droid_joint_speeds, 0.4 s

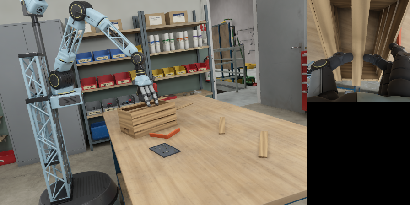R joints 44 31 12 112 -12 38 50, 561 -351 940, 0 -3 -100, 27 -96 3, 25, tips 0 -27 158, 30 94 176, 0 22 160, -30 103 174. Torso joints 505. Base. Camera 242 -1870 1250, 24 95 -20, 95 -27 -13

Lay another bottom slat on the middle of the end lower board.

[-0.29, -0.07, -0.26, 0.20, -0.28, -0.37, 0.34, 0.93, 0.000, 0.000, 0.000, 0.000, 0.000, 0.000, 0.000, 0.000, 0.000, 0.000, 0.000, 0.000, 0.000, 0.000, 0.000, 0.000]
